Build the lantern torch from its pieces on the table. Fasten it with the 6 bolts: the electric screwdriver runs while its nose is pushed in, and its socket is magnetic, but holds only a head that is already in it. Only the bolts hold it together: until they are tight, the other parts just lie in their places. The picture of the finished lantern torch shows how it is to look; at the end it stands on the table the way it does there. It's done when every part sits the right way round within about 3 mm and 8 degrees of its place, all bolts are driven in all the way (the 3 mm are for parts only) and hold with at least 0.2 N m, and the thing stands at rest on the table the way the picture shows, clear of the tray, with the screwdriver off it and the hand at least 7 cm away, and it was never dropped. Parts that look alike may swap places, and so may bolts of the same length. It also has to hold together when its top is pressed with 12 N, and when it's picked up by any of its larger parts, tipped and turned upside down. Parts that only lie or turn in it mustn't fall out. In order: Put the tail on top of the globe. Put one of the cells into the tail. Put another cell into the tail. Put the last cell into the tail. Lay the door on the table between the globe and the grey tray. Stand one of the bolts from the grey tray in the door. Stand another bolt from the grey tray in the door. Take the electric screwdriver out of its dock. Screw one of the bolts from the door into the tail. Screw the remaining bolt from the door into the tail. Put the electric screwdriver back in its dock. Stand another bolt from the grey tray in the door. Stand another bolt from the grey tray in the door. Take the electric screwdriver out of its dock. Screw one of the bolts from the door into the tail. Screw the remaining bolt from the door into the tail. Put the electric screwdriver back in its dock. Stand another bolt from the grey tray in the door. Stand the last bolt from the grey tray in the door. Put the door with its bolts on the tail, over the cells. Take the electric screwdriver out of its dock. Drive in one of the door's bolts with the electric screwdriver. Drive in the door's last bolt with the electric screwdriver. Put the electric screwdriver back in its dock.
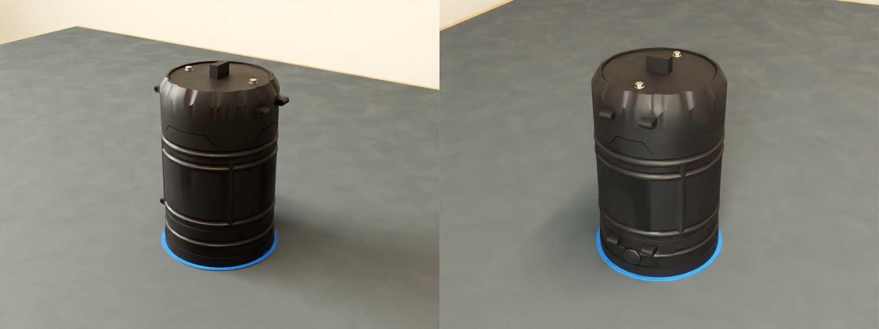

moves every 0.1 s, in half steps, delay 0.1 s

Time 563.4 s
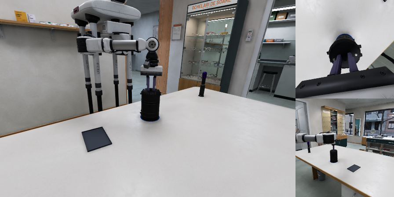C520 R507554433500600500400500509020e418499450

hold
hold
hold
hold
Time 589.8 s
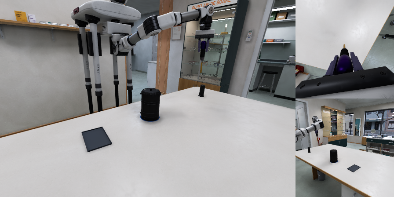C520 R592502492505600499406505533036e505469471

R424484423
R420488424499500498500
R415492425499500498500e413508450
R414494426
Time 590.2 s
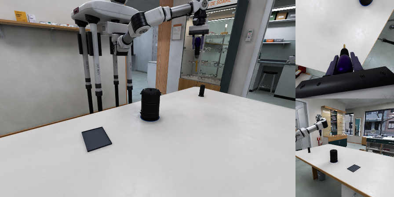C520 R574498475507600498406508533036e483468458

R411498429500500497500
R408502432
R404504437
R404504443500500500500
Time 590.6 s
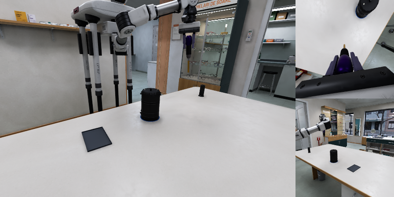C520 R556498460509600498406509533036e463471451

R402506447499500498500e392502490
R399508449e387496499
R397512453500500497500
R397514459
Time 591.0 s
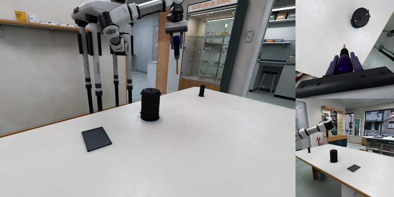C520 R538500451510599497406511533036e447471449

R398518461499500498500e396518510
R399520465499500498500e392502524
R396522468
R395522469502500499500
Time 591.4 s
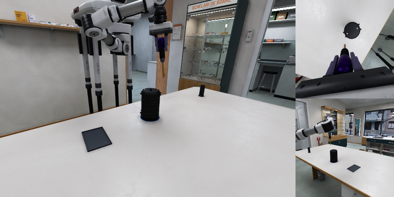C520 R518504442512599497406513533035e425474452

R400526469500500497500
R410532472
R438538482
R469540492
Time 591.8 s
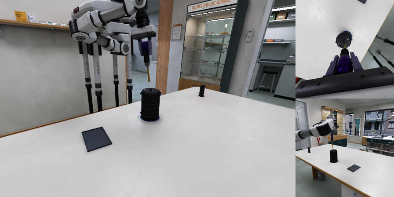C520 R497509436514599497407514533035e406480458

R492530497
hold
R500500500
hold
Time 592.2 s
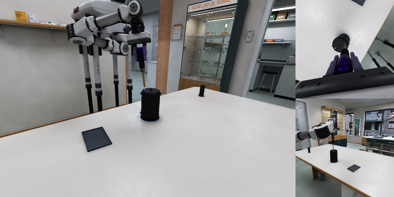C520 R493516435514599497407514533035e402484460

hold
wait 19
R500502497
R500506494
R500508494
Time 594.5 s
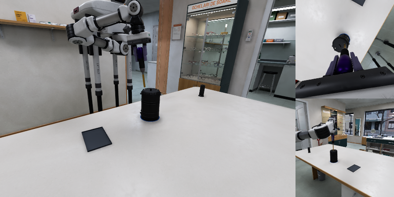C520 R493516435514599497407514533035e402484459

R499506496
R500504497
R502504499
R500504500
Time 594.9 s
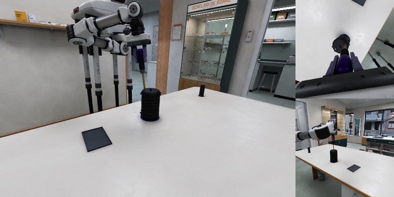C520 R494518434514599497407514533035e402485459

R498504501
R498506501
R500508500
R500510500
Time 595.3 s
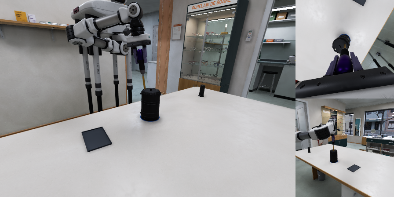C520 R494518434514599496407515533035e401486459

R500512500
R500512500
hold
R502508499
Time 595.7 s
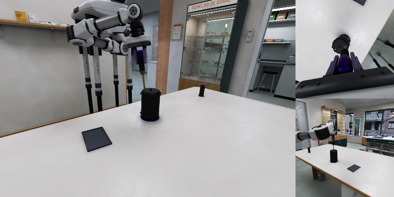C520 R494519434514599497407515533035e401486459

R505506496501500504500
R509506498502500509500
R513504497502502512500
R516504497502502512500
